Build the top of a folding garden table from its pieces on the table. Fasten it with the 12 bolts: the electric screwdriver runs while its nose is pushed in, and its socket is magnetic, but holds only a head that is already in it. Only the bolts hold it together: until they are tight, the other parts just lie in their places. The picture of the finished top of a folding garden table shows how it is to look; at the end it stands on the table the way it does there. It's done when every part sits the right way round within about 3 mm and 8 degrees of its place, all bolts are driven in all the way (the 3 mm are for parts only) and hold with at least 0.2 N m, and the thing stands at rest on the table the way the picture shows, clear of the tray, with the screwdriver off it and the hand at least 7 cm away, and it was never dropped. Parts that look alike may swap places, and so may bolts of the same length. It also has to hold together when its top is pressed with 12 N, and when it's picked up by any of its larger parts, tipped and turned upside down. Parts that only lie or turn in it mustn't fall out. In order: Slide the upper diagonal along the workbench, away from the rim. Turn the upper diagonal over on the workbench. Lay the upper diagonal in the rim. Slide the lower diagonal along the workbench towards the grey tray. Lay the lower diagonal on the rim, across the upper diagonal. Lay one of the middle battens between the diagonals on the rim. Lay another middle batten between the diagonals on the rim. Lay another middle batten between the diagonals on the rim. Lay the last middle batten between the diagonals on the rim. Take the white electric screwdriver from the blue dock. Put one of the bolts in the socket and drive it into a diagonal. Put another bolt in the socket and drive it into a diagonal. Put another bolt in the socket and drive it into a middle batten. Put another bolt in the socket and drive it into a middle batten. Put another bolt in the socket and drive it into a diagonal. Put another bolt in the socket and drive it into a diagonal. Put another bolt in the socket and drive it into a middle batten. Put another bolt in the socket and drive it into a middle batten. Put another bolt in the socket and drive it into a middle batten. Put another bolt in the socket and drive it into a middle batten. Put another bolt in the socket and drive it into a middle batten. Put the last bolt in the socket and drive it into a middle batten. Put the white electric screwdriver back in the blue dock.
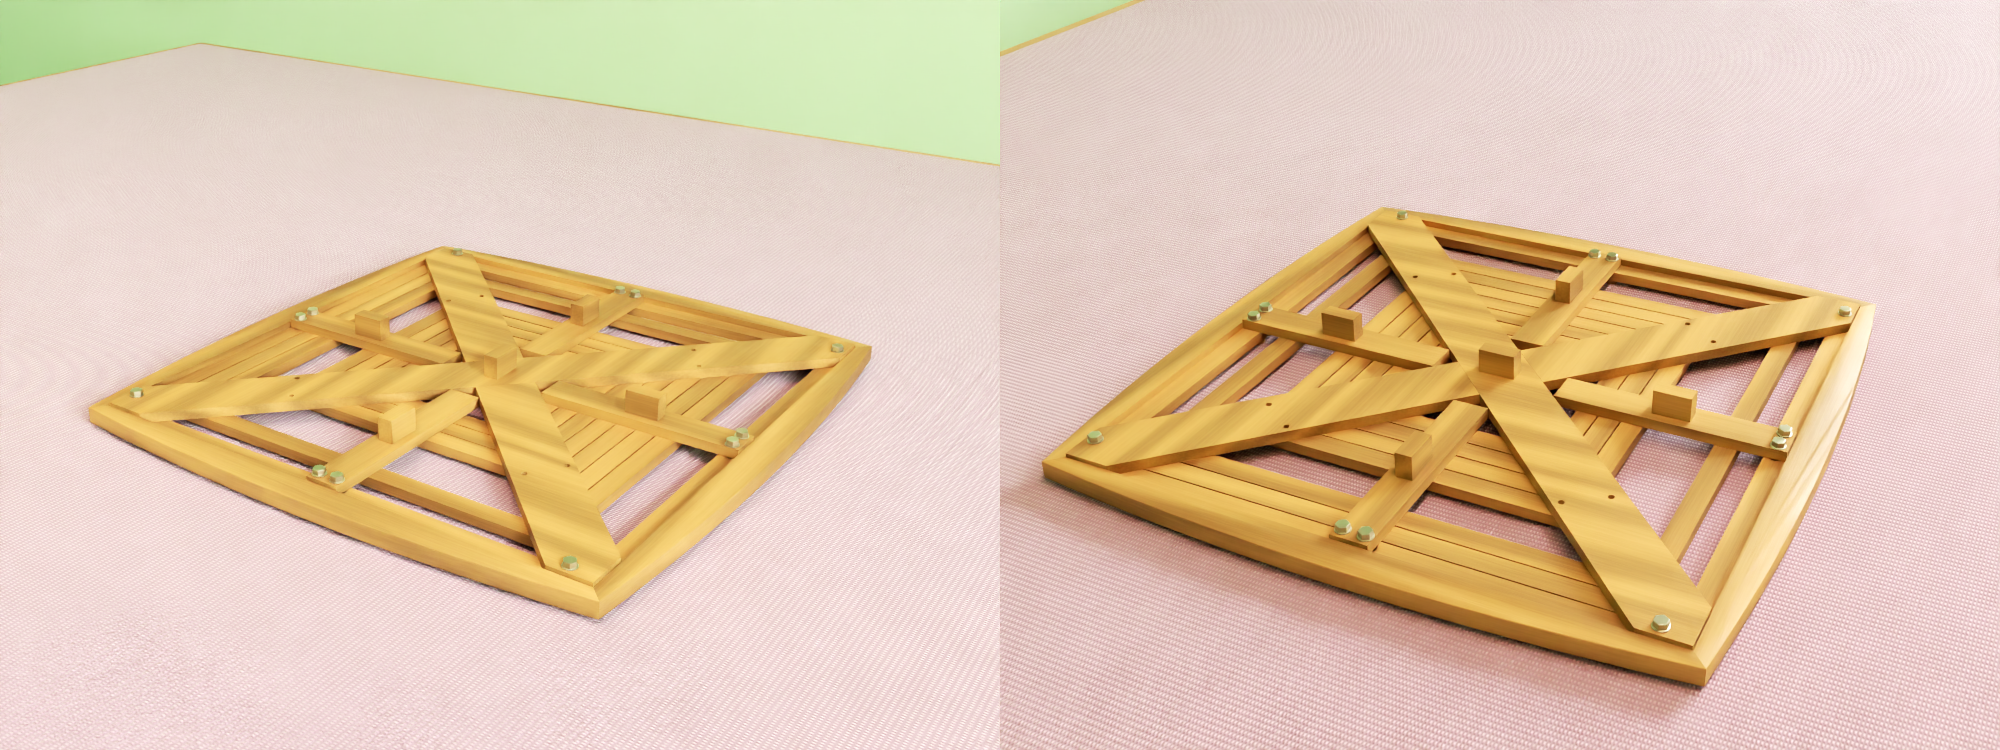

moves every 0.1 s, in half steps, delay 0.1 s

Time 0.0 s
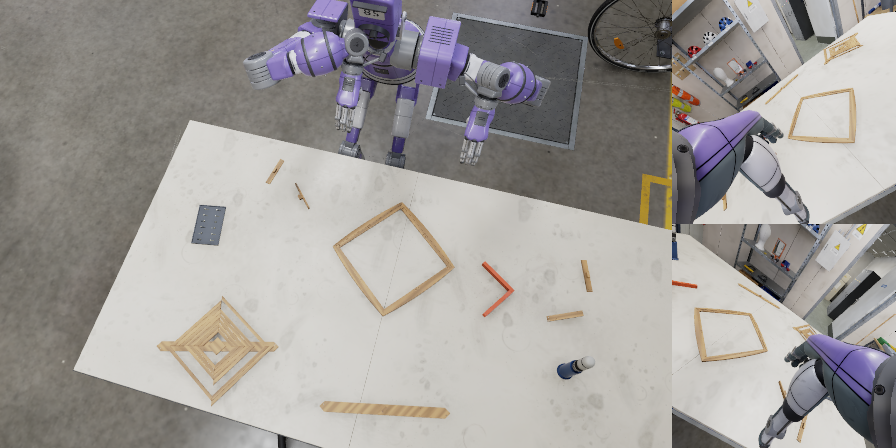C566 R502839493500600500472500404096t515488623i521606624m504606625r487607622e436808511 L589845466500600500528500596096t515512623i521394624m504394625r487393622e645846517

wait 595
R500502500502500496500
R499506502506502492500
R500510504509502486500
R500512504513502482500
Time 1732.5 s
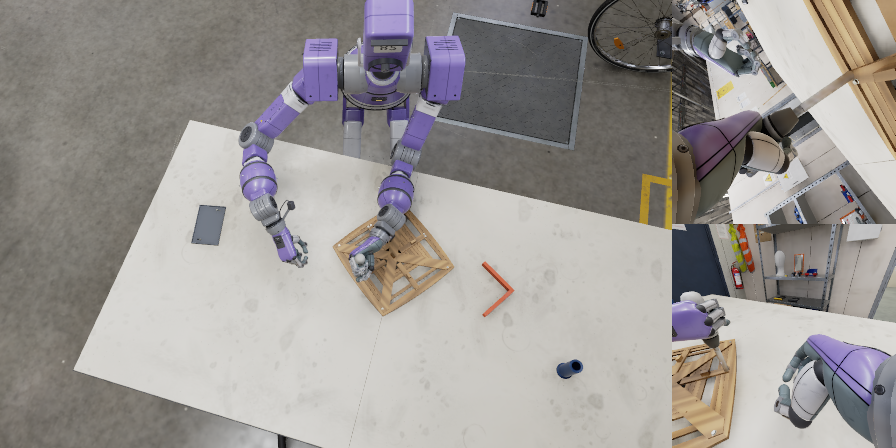C566 R464899398558582499498500400000t518536606i518558608m506543574r490540566e421875494 L509883370507505400600496507000t535436602i520461567m505462566r490465560e548895487

Lm501492494
L500510500
Li501492491
hold
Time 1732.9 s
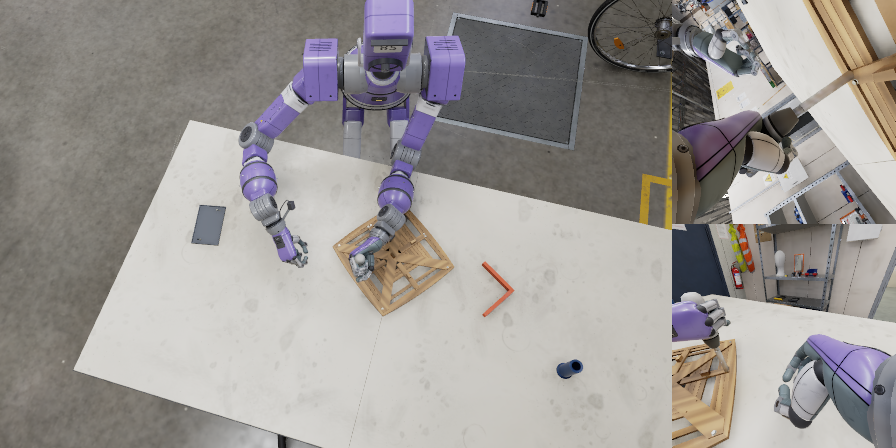C566 R464899398558582499498500400000t518536606i518558608m506543574r490540566e421875494 L508883370507505400600496507000t535436602i521461567m506462566r490465560e548895487

Lm500492494
hold
L502510501
hold
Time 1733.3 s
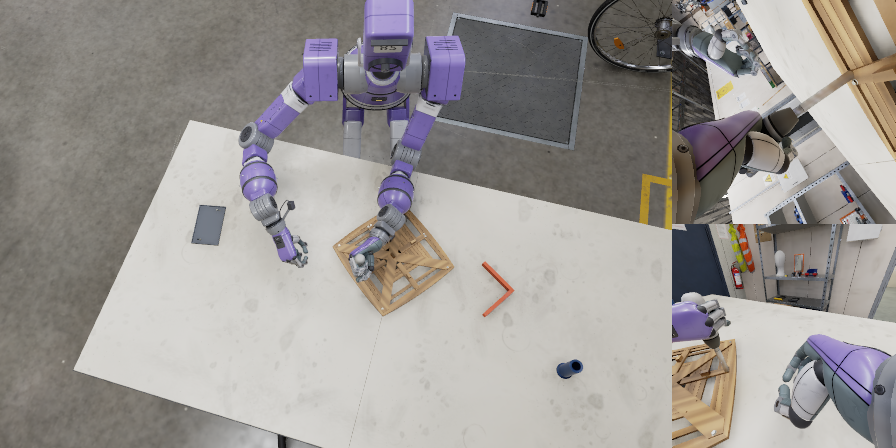C566 R464899398558582499498500400000t518536606i518558608m506543574r490540566e421875494 L508883370507505400600496507000t535436602i521461567m506462566r490465560e548895487

Li500492491m499492494
hold
hold
hold
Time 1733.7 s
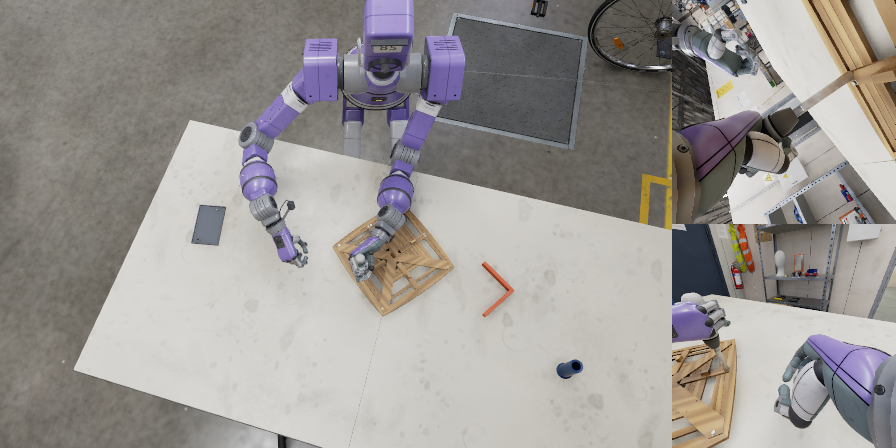C566 R464899398558582499498500400000t518536606i518558608m506543574r490540566e421875494 L509883370508505400600496507000t535436602i520461567m505462566r490465560e548895487

hold
L500510500
hold
hold
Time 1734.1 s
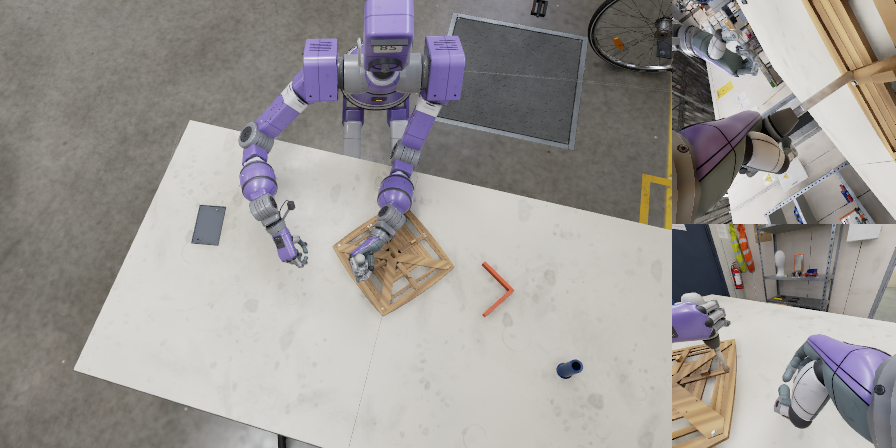C566 R464899398558582499498500400000t518536606i518558608m506543574r490540566e421875494 L508883370507505400600496507000t535436602i520461567m505462566r490465560e548895487

hold
Li501492491
hold
hold
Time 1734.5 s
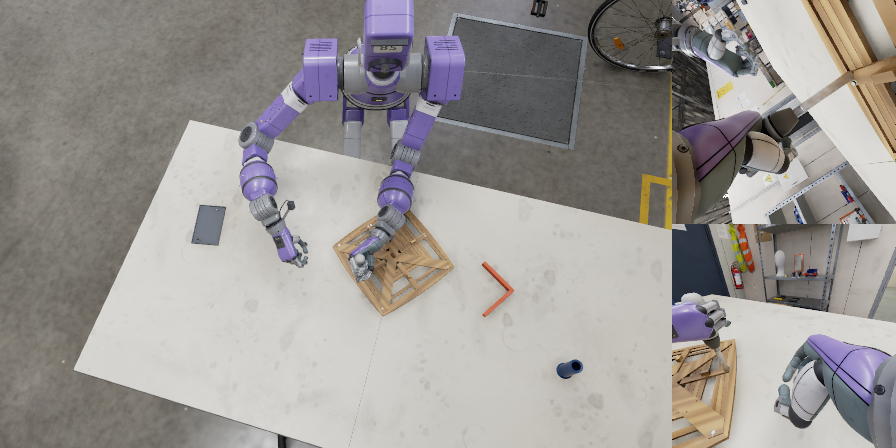C566 R464899398558582499498500400000t518536606i518558608m506543574r490540566e421875494 L508883370507505400600496507000t535436602i520461567m505462566r490465560e548895487

Lm501492494e474494512
hold
hold
L503510499
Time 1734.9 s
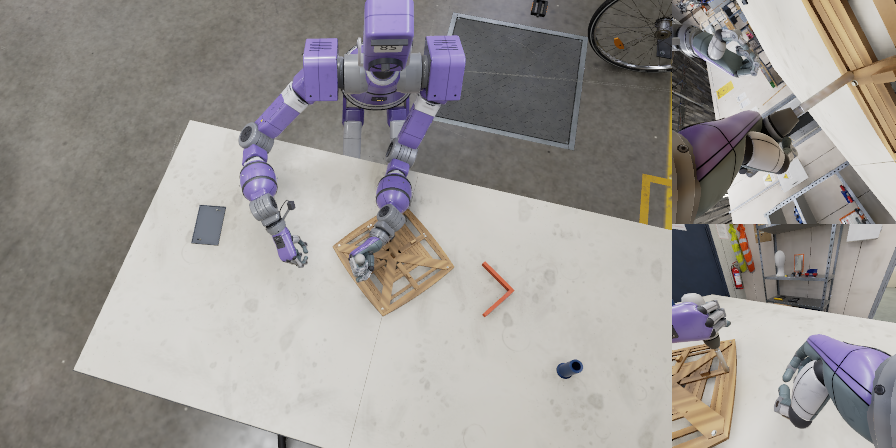C566 R464899398558582499498500400000t518536606i518558608m506543574r490540566e421875494 L508883370507505400600496507000t535436602i520461567m506462566r490465560e544894488

Lm500492494
hold
hold
hold
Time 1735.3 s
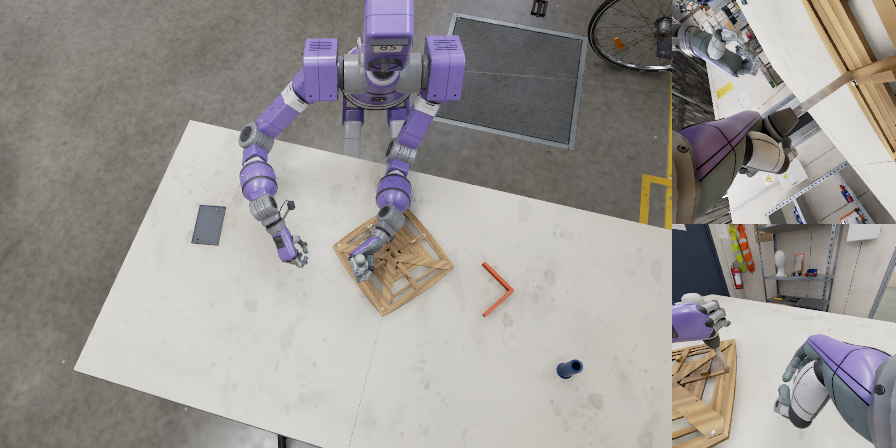C566 R464899398558582499498500400000t518536606i518558608m506543574r490540566e421875494 L509883370507506400600496507000t535436602i520461567m506462566r490465560e544894488

hold
R494500504 L500506500
R481496513498502504500 L500500500
R459498525498506508500 L508500497502500505500e520506494
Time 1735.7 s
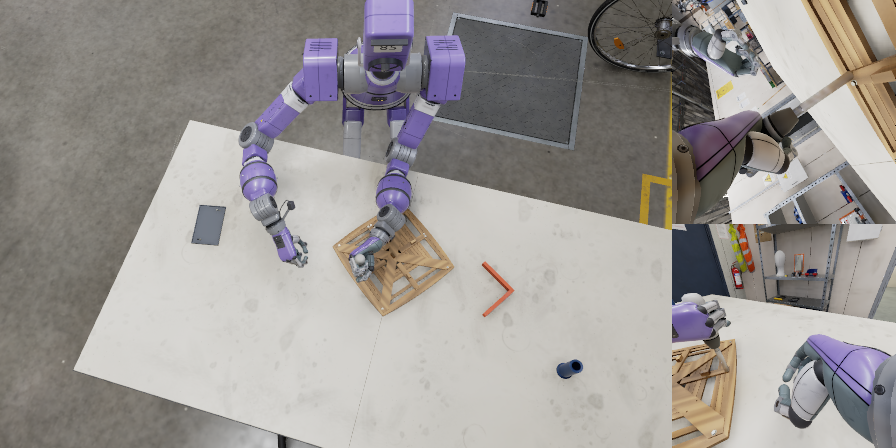C566 R463899398558582499498500400000t518536606i518558608m506543574r490540566e421875495 L508883370507506400600496507000t535436602i520461567m506462566r490465560e544894488

R439504540497510512500 L523506489507500519500m499492494e542510487
R422508552498512514500 L537512482512500530500e553510481
R415510557498512514500 L542516482515500534500e555510482
R413510556499514515500 L539520483515500534500e557508483
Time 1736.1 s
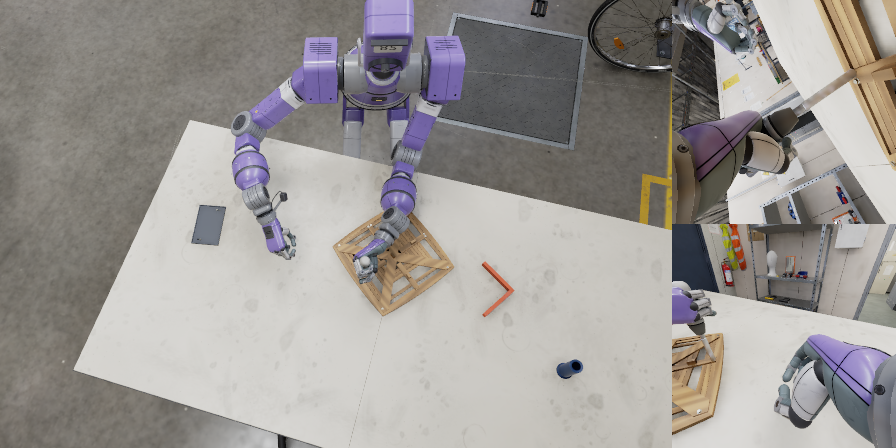C566 R449899407549587493491497400000t518536606i518558608m506543574r490540566e411869510 L513884367506514401599511508000t535436602i520461567m505462566r490465560e552895485

R415510557501514516500 L538522480515500534500m500492494e558506481
R413508556500512518500 L535520483513500528500e554502484
R410510559503512517500e483464569 L522512491509500518500
R410510559503512517500 L509500495e523500493
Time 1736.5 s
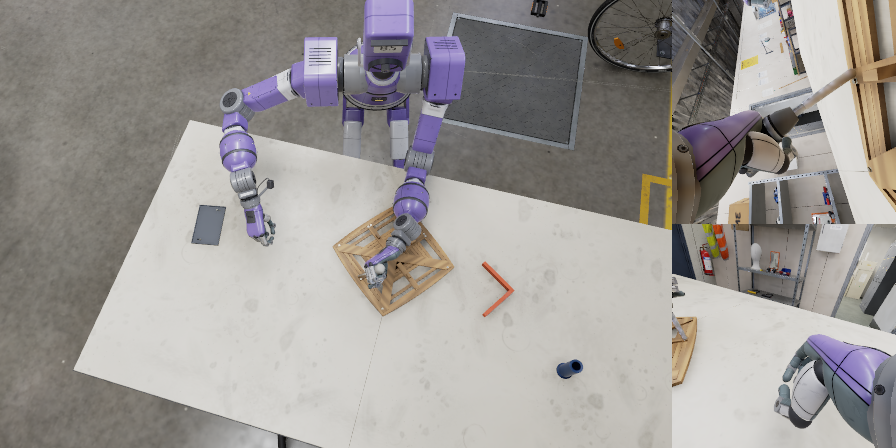C566 R430901419538592488482495402000t518536606i518558608m506543574r490540566e405859525 L520889364502525403594531510000t535436602i520461567m505462566r490465560e561896482

R410510559504514515500 L501490498499500502500
R408508558506514516500 L500480500e512498494
R405510555507514517500 L499470502e510496494
R405514555507514517500 L499468502
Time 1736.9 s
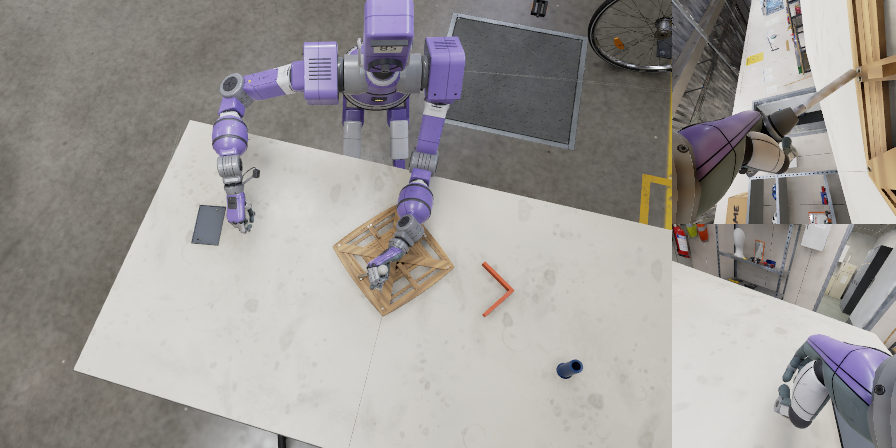C566 R411903431526596487473495404000t518536606i518558608m506543574r490540566e407860536 L521887364502525403594533510000t535436602i520461567m505462566r490465560e564896481

R407514555508514515500 L500474500e509496491
R411514557510514516500 L500484500
R411510557511514514500 L501492498m501492494
R408514558511514514500
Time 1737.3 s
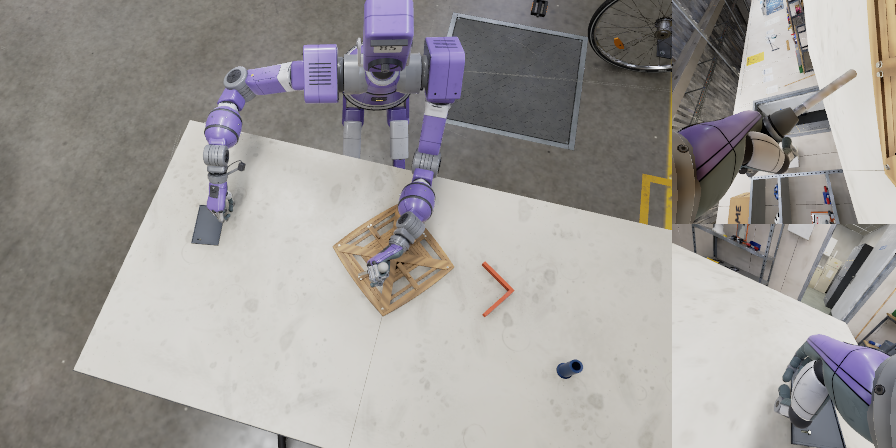C566 R392906443514599491464497407000t518536606i518558608m506543574r490540566e409861543 L521882364502525403594533510000t535436602i520461567m505462566r490465560e565895479

R415522553510512511500
R436532541509510509500 Li501492490
R469540518
R491538505
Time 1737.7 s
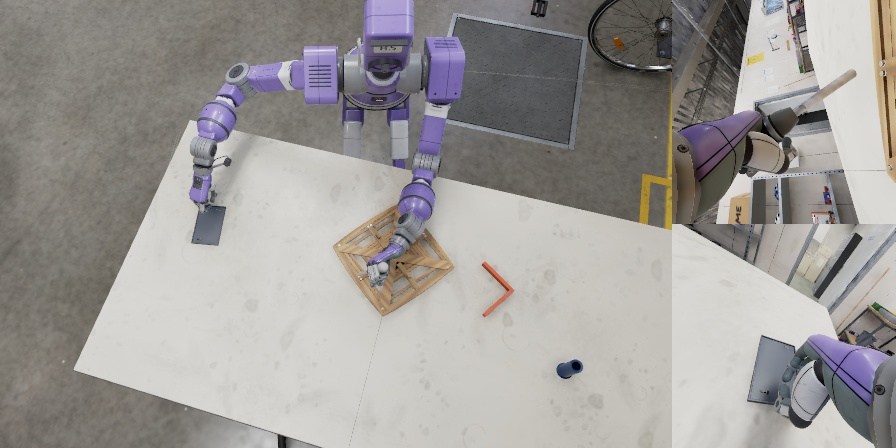C566 R376911453507600497457500410000t518536606i518558608m506543574r490540566e410862545 L521882364502524403594533510000t535436602i520461567m506462566r490465560e565895479

R500520500 Lm499492494
hold
hold
hold
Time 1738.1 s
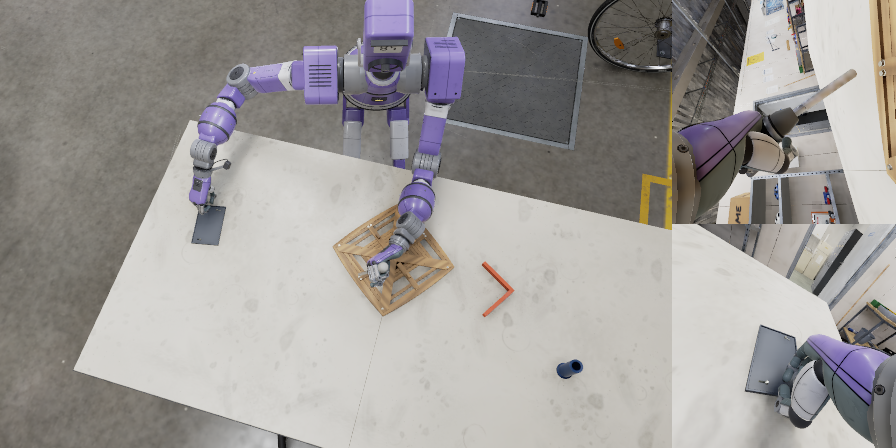C566 R376915453507600497457500410000t518536606i518558608m506543574r490540566e410863545 L521882364502525403594533510000t535436602i520461567m505462566r490465560e565895479

L500498500
hold
hold
hold
Lm500492493
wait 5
Lr500493493
hold
Li501492491
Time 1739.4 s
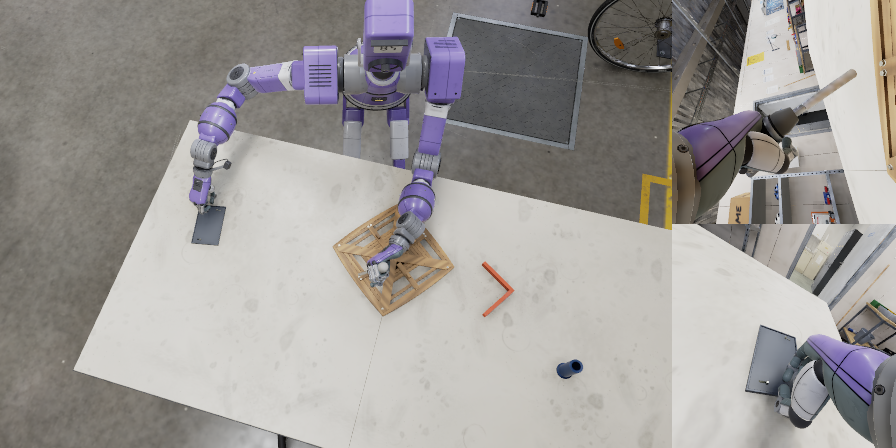C566 R376915453507600497457500410000t518536606i518558608m506543574r490540566e410862545 L521882364502525403594533510000t535436602i520462566m505463566r491465560e565895479

hold
hold
hold
hold
Lm500492494
Lr499492494
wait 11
Li500492491
hold
Lr499492494
hold
Lm500492495
hold
Li501492491
hold
hold
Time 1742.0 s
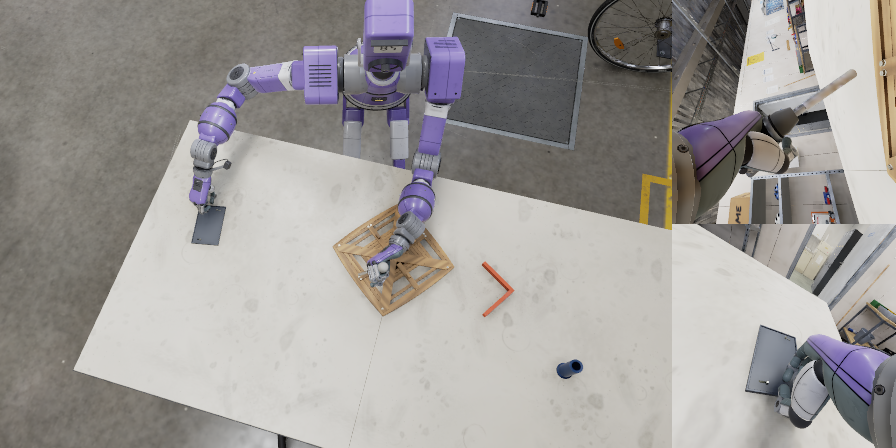C566 R376915453507600497457500410000t518536606i518558608m506543574r490540566e410862545 L521882364502525403594533510000t535436602i520461567m505462566r490465560e565895479

hold
hold
Lm500492494
hold
hold
hold
hold
hold
hold
hold
Lm500492493
hold
Li501492491
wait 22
Rt500499500i500502499
R512502493499500502500
R527506486499502502500 Lm500492494
R529512485i500501500
R522518491499502502500 Lr500492493
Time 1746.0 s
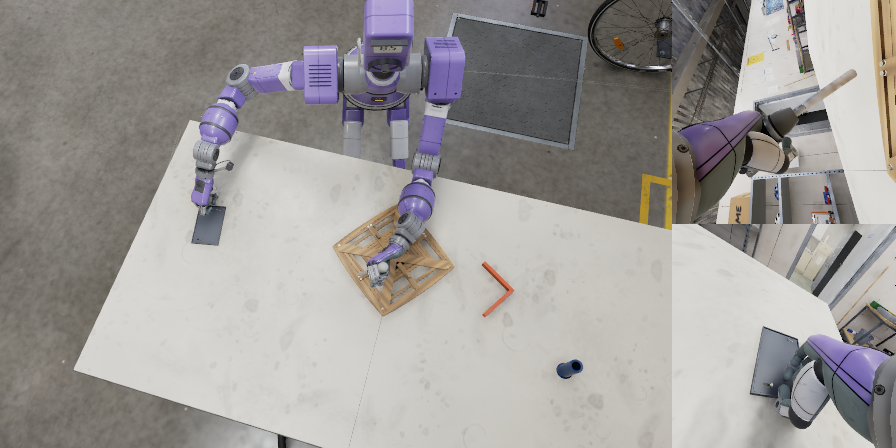C566 R379915451506600496456499410002t518535606i518559607m506543574r490540566e410863545 L521882364502525403594533510000t535436602i520461567m505462566r490465560e565895479

R511518496
R504514500
R500508500
hold
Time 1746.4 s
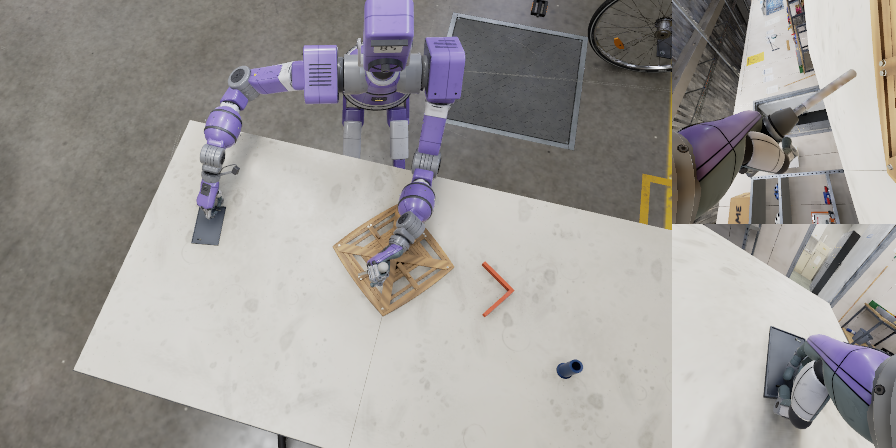C566 R381919450505600496456499410002t518535606i518560607m506543574r490540566e411865545 L521882364502525403594533510000t535436602i520461567m506462566r491465560e565895479

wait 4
Lr499492494
hold
R500502500
hold
hold
R499502497t500499501
R498502495
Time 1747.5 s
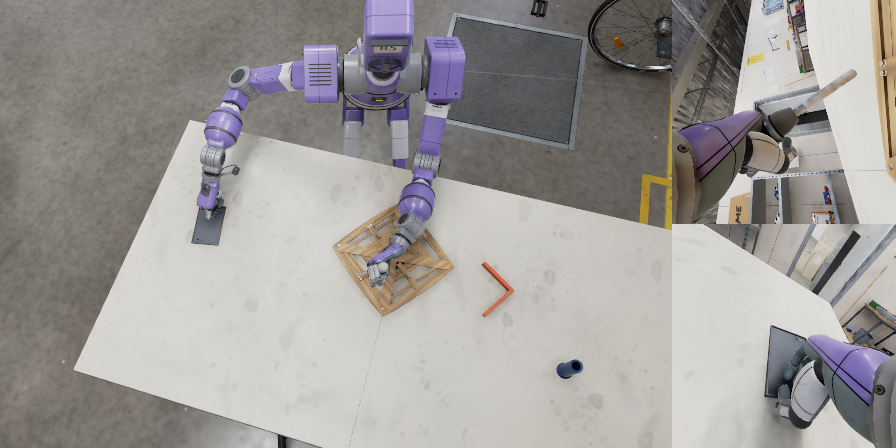C566 R381919450505600496456499410002t518535606i518560607m506543574r490540566e411865544 L521882364502524403594533510000t535436602i520461567m506462566r491465560e565895479

R495502491
R494500490
R494500488
R494500488
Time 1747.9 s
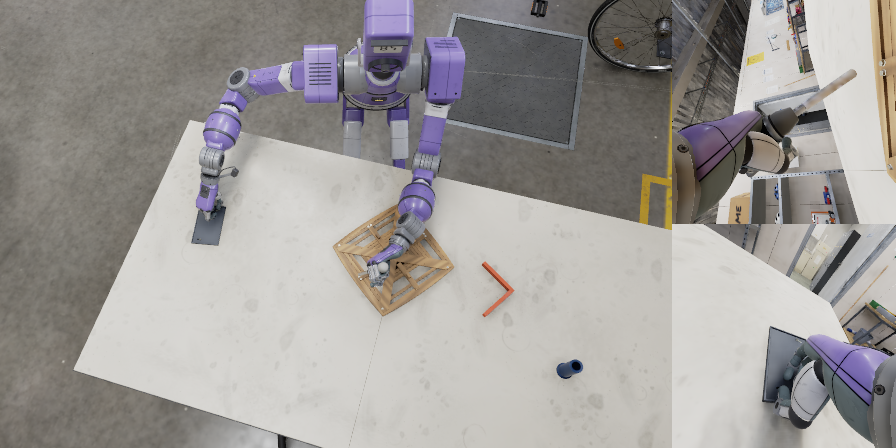C566 R380919448506600496456499410003t517534607i518560607m506543574r490540566e410864542 L521882364502525403594533510000t535436602i520461567m506462566r491465560e565895479

R494500488
R494500488
R496500489
R495502491
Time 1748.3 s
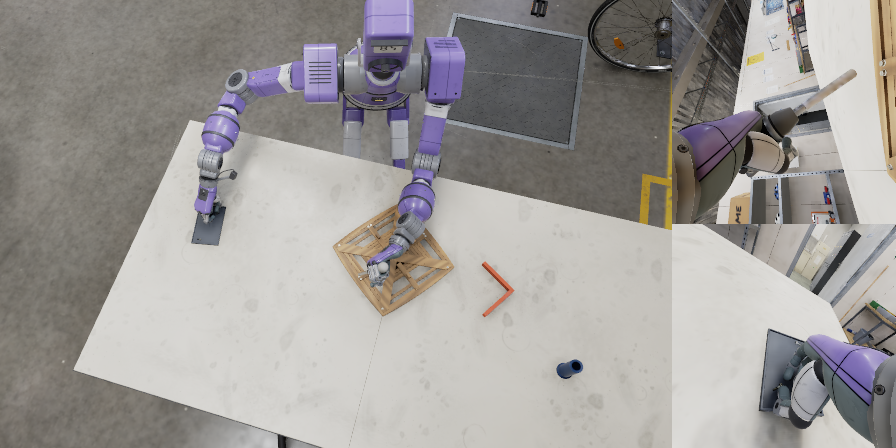C566 R379919446505600496456499410003t517534607i518560607m506543574r490540566e409864540 L521882364502525403594533510000t535436602i520461567m506462566r491465560e565895479

R494500493
R496500494
hold
hold
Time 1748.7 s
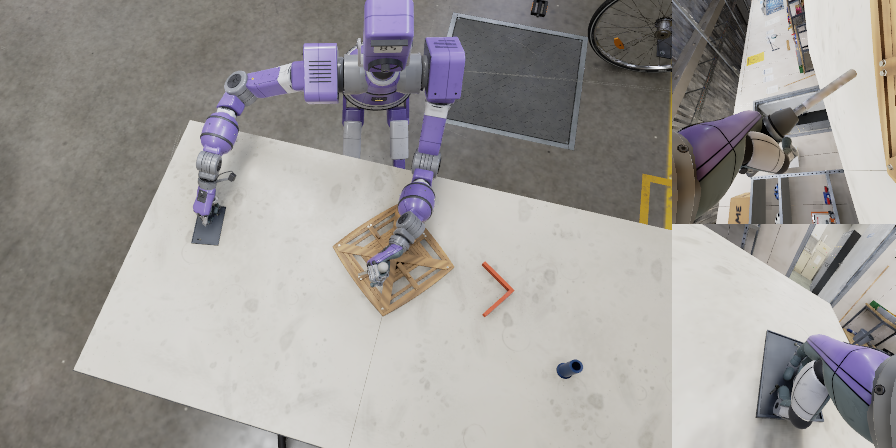C566 R378920444505600496456499410003t517534607i518560607m506543574r490540566e408863539 L521882364502525403594533510000t535436602i520461567m506462566r491465560e565895479

hold
hold
Re511520496
hold
hold
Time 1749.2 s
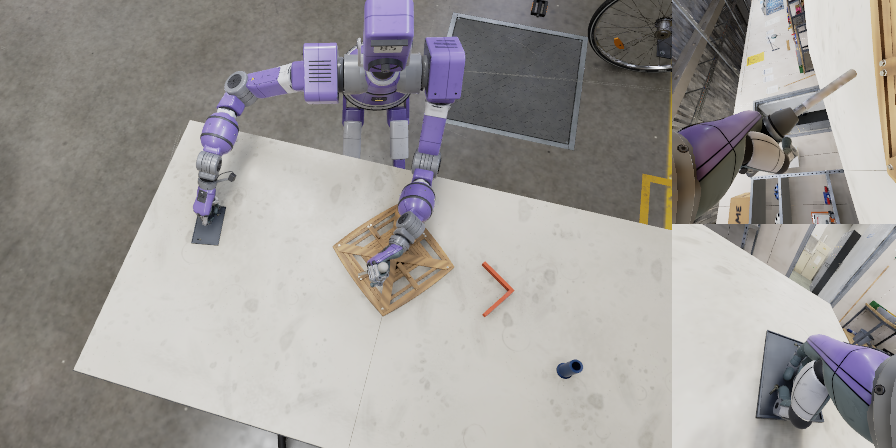C566 R378919444506600496456499410003t517534607i518560607m506543574r490540566e410866538 L521882364502524403594533510000t535436602i520461567m506462566r491465560e565895479

R500500500502500501500
R499492502500502500500 Lr499493494
R499482502500506500500
R501482503499514497500
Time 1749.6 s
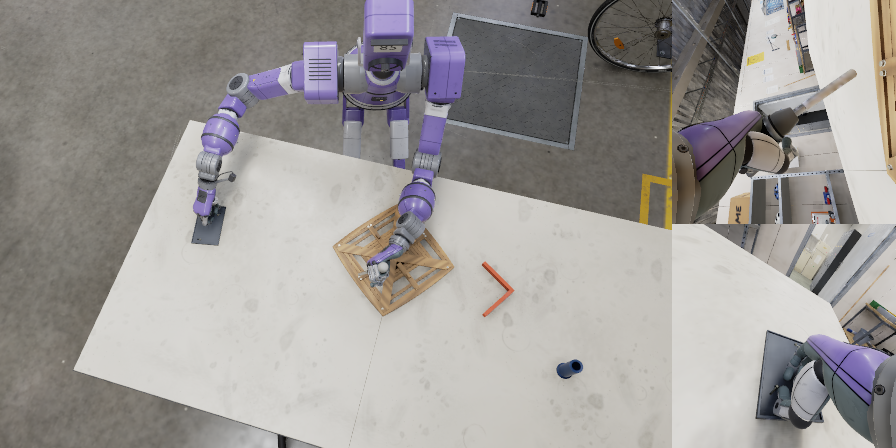C566 R378918444505600496455499411003t517534607i518560607m506543574r490540566e410866539 L521882364502525403594533510000t535436602i520461567m506462566r490465560e565895479

R503488504499524497500
R504496506499532497500
R503498508496536498500
R503498508496538498500
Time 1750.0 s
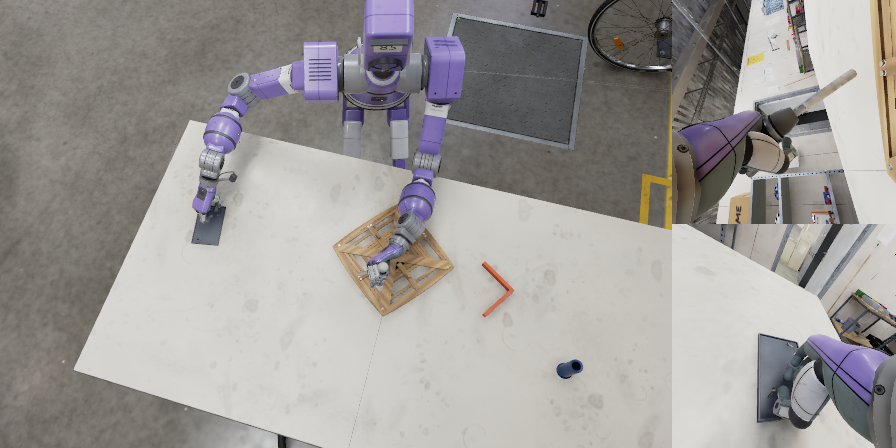C566 R379916445506600494439499421003t517534607i518560607m506543574r490540566e412869540 L521882364502525403594533510000t535436602i520461567m506462566r490465560e565895479

R504498506497540496500
R504500506499538497500
R504500506498538499500
R505500509496538498500
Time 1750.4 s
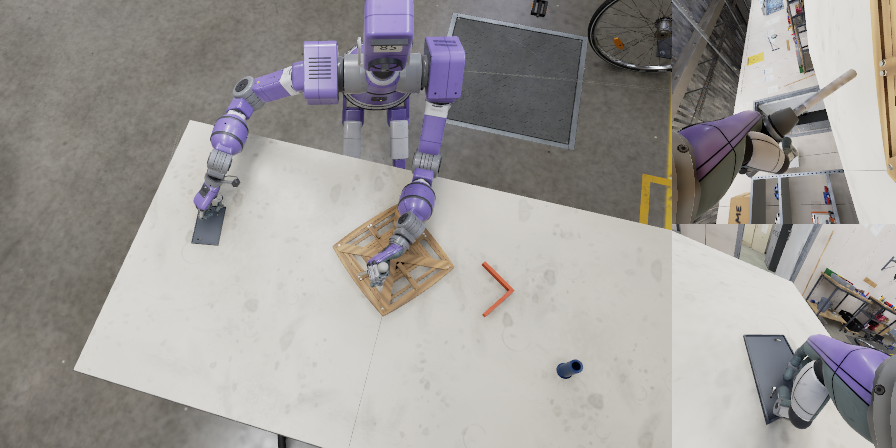C566 R379916446506599491420499440003t517534607i518560607m506543574r490540566e415874539 L521882364502525403594533510000t535436602i520461567m506462566r490465560e565895479

R506498507496538498500
R506500507498538499500
R506500507498538499500
R506500507496538498500e507516486
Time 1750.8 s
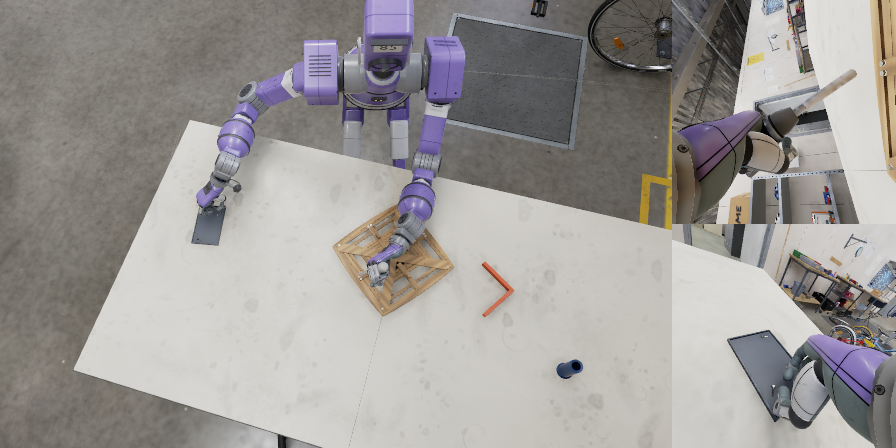C566 R380916448504599487406499465003t517534607i518560607m506543574r490540566e418878536 L521882364502525403594533510000t535436602i520461567m506462566r490465560e565895479

R504500506496536498500
R505500509496538498500
R506498507496538498500
R506498507497538501500
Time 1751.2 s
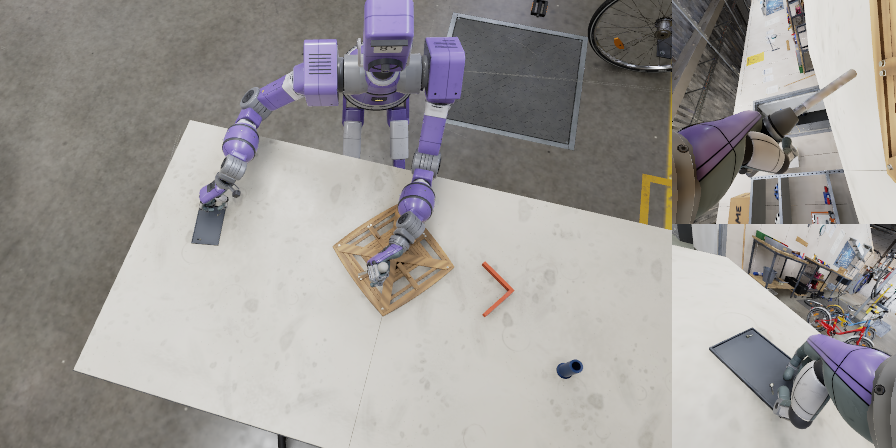C566 R381916449501599483400500492003t517534607i518560607m506543574r490540566e420882533 L521882364502524403594533510000t535436602i520461567m506462566r490465560e565895479

R506498507497538501500
R506500507498538499500
R504500506498538499500
R504500506497534501500
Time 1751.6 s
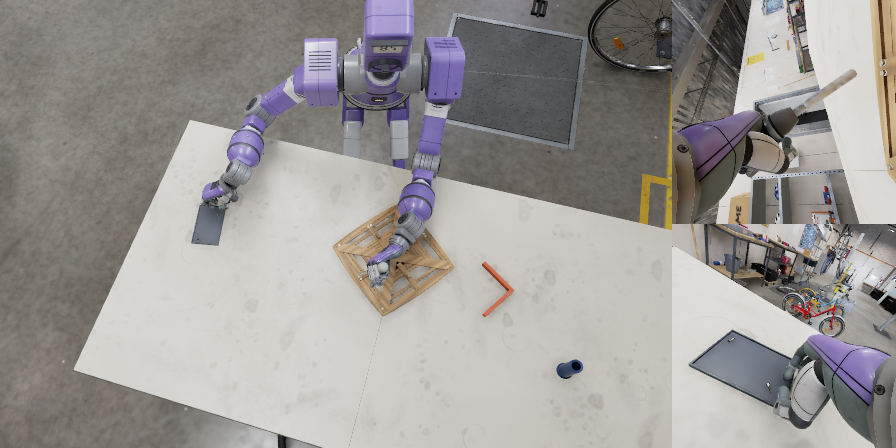C566 R382915450497598481401500516003t517534607i518560607m506543574r490540566e422885529 L521882364502524403594533510000t535436602i520461567m506462566r490465560e565895479

R504500506497528501500
R503498504498518499500
R501500503500508500500
hold
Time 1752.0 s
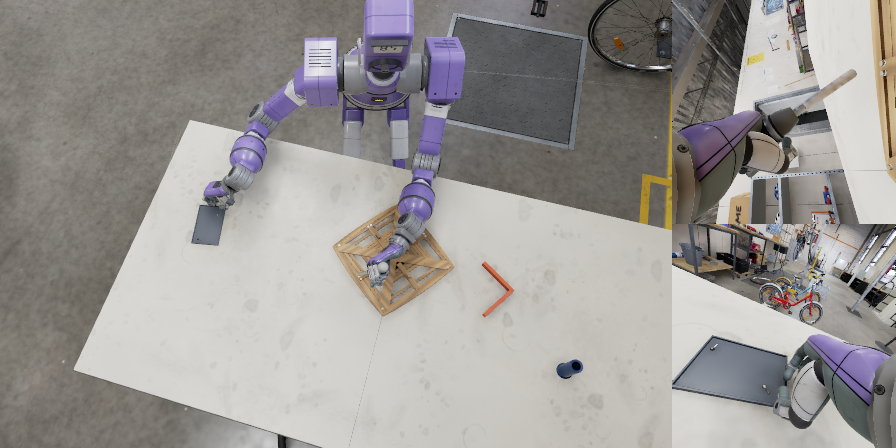C566 R383915451493598480407500536003t517534607i518560607m506543574r490540566e424887524 L521882364502525403594533510000t535436602i520461567m506462566r490465560e565895479

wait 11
Lm499493493r500492494
hold
hold
hold
Lm500492494
hold
hold
hold
hold
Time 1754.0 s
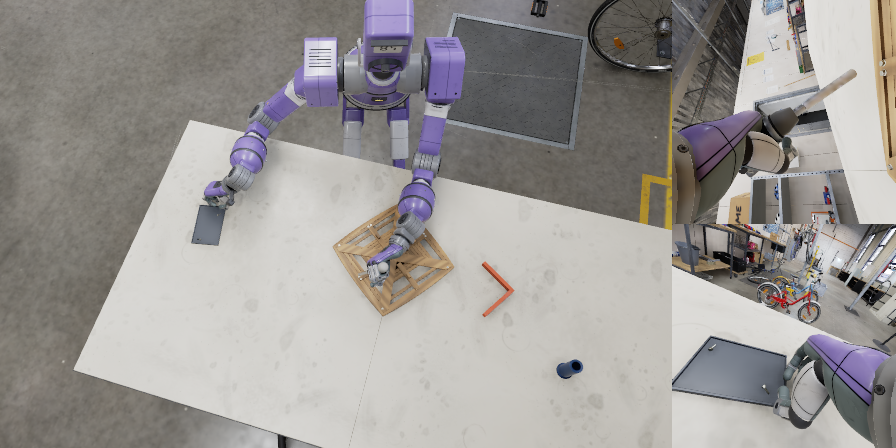C566 R383915452492598481407500537003t517534607i518560607m506543574r490540566e424887524 L521882364502525403594533510000t535436602i520461567m505462566r490465560e565895479

Lr499492494
hold
hold
Lm501492494
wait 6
Lm499492494
hold
hold
hold
Lr499493493
hold
hold
hold
hold
hold
Lm500493493
hold
hold
hold
Lr499492494
hold
Lm501492494
hold
hold
Lm500492494
hold
hold
Lr500492494
hold
hold
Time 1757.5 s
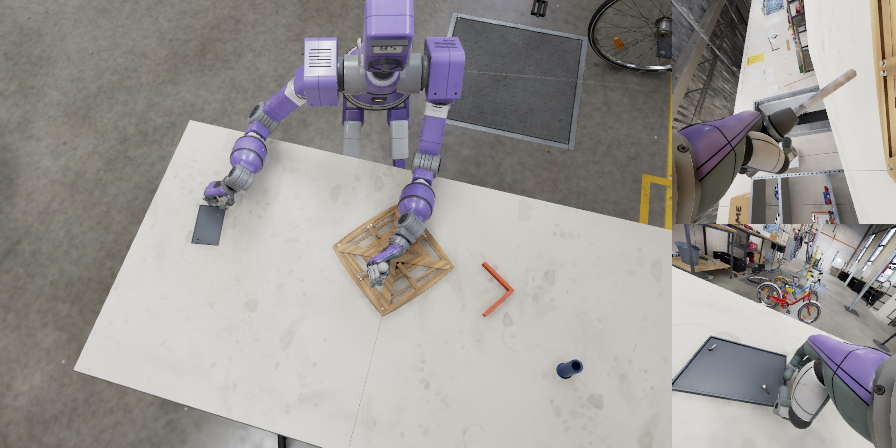C566 R383915452492598481407500537003t517534607i518560607m506543574r490540566e424887524 L521882364502525403594533510000t535436602i520461567m505462566r491465560e565895479

hold
Lm499492494
hold
Li500492491
hold
hold
hold
hold
Lm500492494
Li501492491
Lr499492494
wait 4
Lm501492493
hold
hold
Lr499493493
hold
Lm500492494
hold
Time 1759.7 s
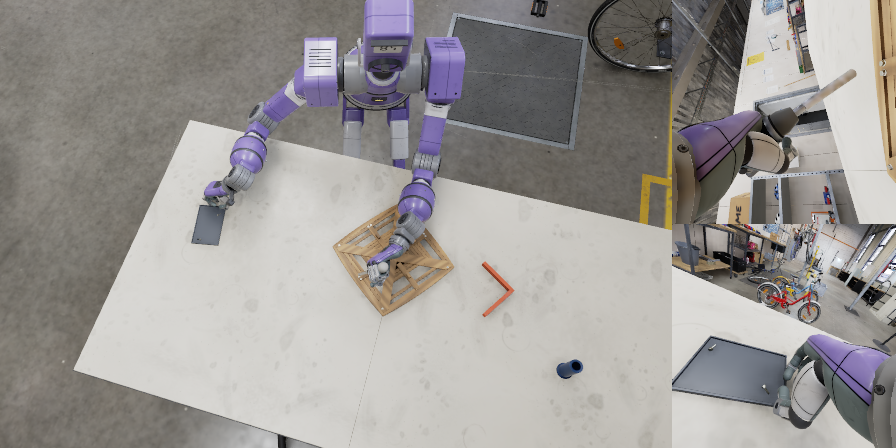C566 R383915452492598481407500537003t517534607i518560607m506543574r490540566e424887524 L521882364502525403594533510000t535436602i520461567m505462566r490465560e565895479

hold
hold
Li501492491m499492494
hold
Lr499492494
hold
hold
hold
hold
hold
hold
Lr500492494
hold
Lm501492493
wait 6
Lm499492494
hold
hold
hold
Li501492490
Rt500501500 Lr499493493
R501500498500506500500t500502499i500499500
R504500497500516500500t500504498i500497499m500500497r500501498
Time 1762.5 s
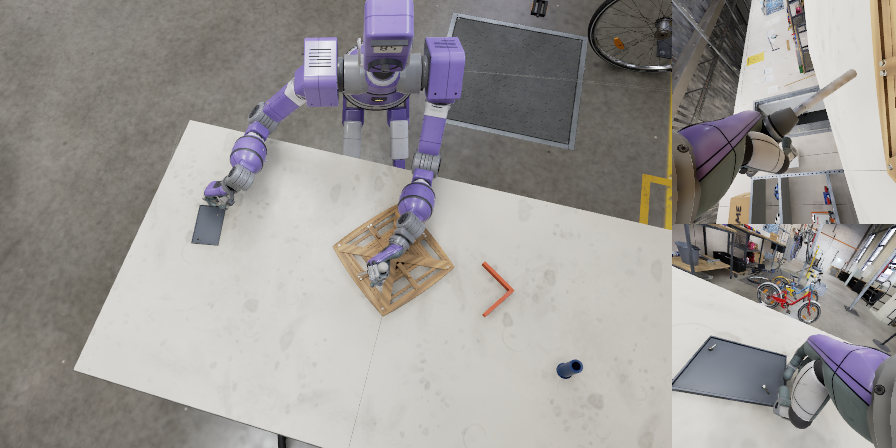C566 R383915451492598481407500538002t518535607i518560607m506543574r490540566e424887523 L521882364502524403594533510000t535436602i520462566m505462566r490465560e565895479

R509500495500526500500r500500497
R510500494500532500500m500500497r500500497e507504461 Lm500492494
R509500495500532500500m500500497r500500497e514508458
R503496493497530501500t500501500i500499500m500500497r500500497e543526447
